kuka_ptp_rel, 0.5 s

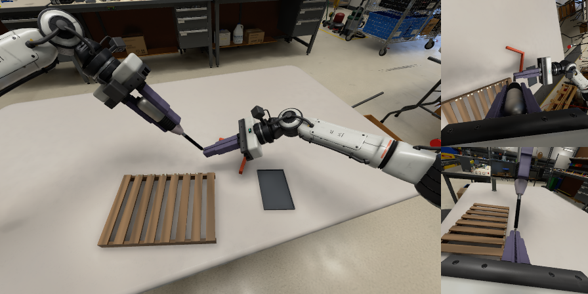R joints 66 31 -84 78 -50 44 -73, 517 50 108, 0 88 -48, 100 0 0, 2. L joints 85 49 -76 87 -66 78 37, 515 147 228, 0 -59 -81, 0 -81 59, 36. Torso joints 334. Base. Head 1 48. Camera 149 2 541, 67 2 -74, 2 -100 0

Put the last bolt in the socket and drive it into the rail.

R: PTP_REL {A1 2.43, A2 -0.50, A3 -1.92, A4 0.70, A5 -1.74, A6 -0.43, A7 3.44}
R: GRIP(0.0)
L: GRIP(26.0)
